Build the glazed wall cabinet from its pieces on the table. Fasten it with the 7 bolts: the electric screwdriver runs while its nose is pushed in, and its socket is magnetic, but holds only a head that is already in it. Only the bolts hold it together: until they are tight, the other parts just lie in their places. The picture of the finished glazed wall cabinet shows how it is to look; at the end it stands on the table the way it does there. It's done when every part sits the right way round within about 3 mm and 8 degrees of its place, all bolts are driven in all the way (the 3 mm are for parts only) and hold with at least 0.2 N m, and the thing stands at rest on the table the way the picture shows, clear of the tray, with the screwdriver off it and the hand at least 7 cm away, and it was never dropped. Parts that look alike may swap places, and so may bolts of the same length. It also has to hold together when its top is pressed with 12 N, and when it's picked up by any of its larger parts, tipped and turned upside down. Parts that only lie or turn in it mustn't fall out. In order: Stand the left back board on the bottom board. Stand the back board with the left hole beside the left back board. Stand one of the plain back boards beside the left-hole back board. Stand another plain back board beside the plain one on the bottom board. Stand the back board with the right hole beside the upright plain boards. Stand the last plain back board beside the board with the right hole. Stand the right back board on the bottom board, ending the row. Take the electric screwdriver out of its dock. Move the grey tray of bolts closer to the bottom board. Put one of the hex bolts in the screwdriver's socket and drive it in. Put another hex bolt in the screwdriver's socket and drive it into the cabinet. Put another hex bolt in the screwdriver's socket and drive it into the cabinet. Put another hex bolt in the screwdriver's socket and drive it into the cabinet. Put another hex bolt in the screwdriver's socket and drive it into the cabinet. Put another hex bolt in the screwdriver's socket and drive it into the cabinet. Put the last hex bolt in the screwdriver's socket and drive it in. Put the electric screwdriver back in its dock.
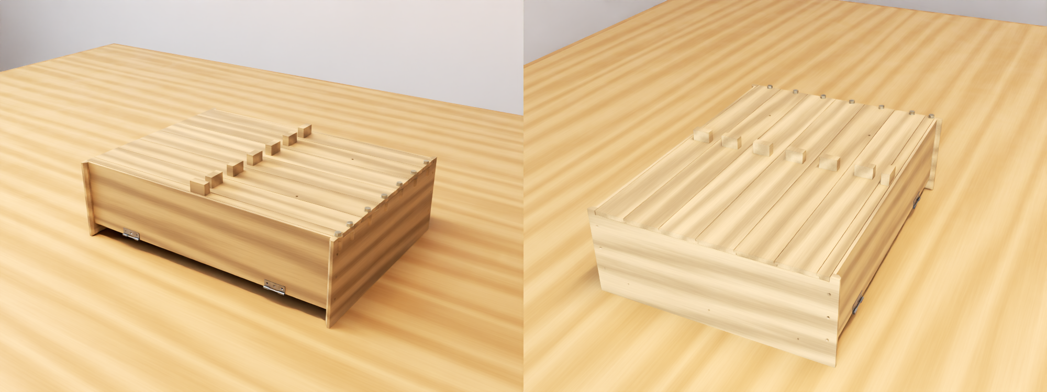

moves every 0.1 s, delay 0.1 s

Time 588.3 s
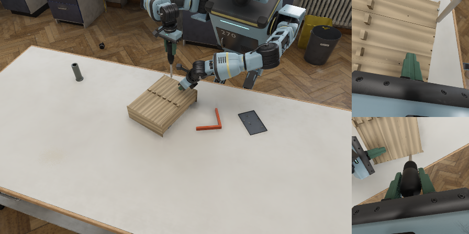C548 R492714550499600499421500561036e463677619 L504754526457584534561500579000e601687504

R500500500
R500500500
R499500500
R499501500
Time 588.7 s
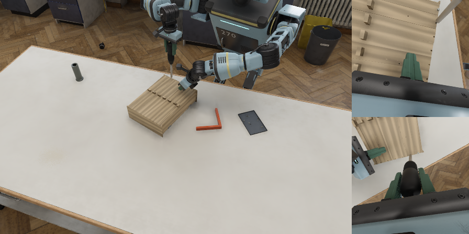C548 R492714550499600499421500561036e463677619 L504754526457584534561500579000e601687504

hold
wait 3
R501499500
hold
R501499501
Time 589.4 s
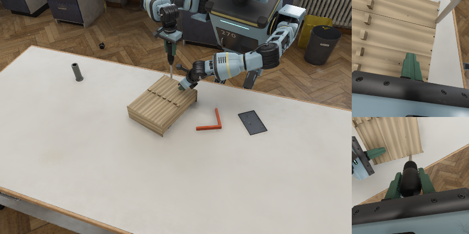C548 R492715550499600499421500561036e463677619 L504754526457584534561500579000e601687504

R500499501
R499500501
hold
R499499500
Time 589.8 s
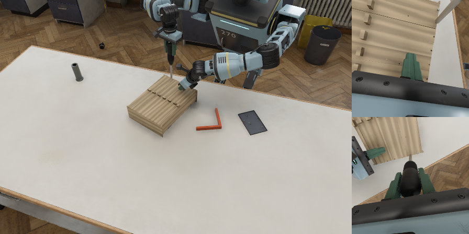C548 R492715550499600499421500561036e463677620 L504754526457584534561500579000e601687504

R499500499
R500500498
R501500498
R502500500
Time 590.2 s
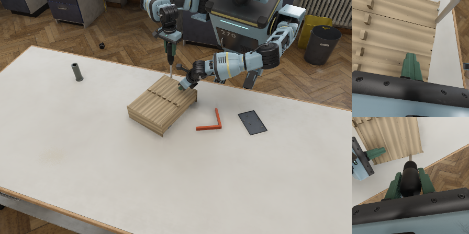C548 R492715550499600500421500561036e463677619 L504754526457584534561500579000e601687504

hold
R499500501
R498500500
hold
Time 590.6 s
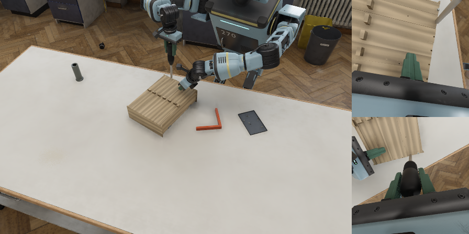C548 R492715550499600499421500561036e463677619 L504754526457584534561500579000e601687504

hold
hold
R500500501
hold
R500500500
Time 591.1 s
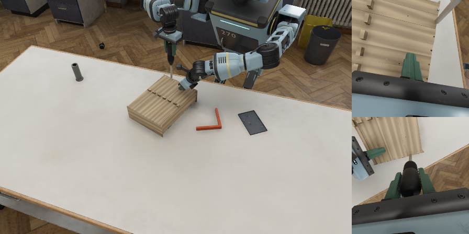C548 R492715550499600499421500561036e463678619 L504754526457584534561500579000e601687504

hold
R500501499
hold
R500502500
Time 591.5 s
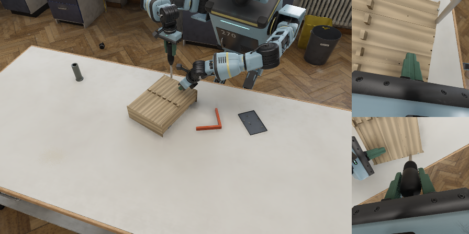C548 R492715550499600499421500561036e463677619 L504754526457584534561500579000e601687504

hold
R500499500
hold
hold
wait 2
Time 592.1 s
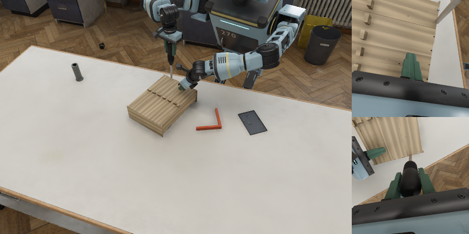C548 R492715550499600499421500561036e463677619 L504754526457584534561500579000e601687504

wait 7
R499500500
R500500499
R500501499
R500501499
R498501499
